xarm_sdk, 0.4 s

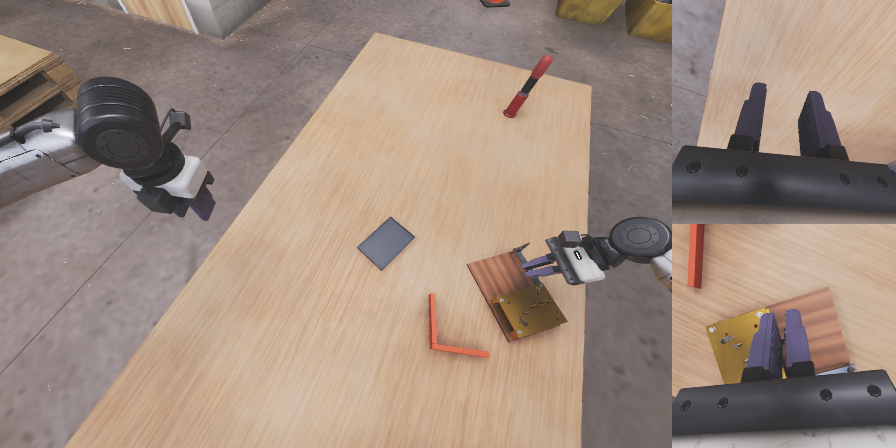R 422 -425 142, -8 63 -77, 99 15 3, 8. L 451 251 323, 0 1 -100, -12 -99 -1, 32. Base. Head 2 62. Camera 224 2 703, 47 2 -88, 3 -100 0
right.set_servo_cartesian([422.2, -424.5, 142.4, 178.1, -39.4, 100.1])
right.set_gripper_position(75)
left.set_servo_cartesian([451.5, 250.6, 323.4, -179.6, -0.2, -7.0])
left.set_gripper_position(291)
base.move(0.0, 0.0, 0.0)
head.move(2.0, 62.1)

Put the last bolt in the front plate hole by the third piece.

right.set_servo_cartesian([394.7, -449.0, 140.5, 178.7, -25.1, 122.1])
right.set_gripper_position(0)
left.set_servo_cartesian([451.4, 250.6, 323.6, -179.6, -0.1, -7.0])
head.move(1.8, 62.0)
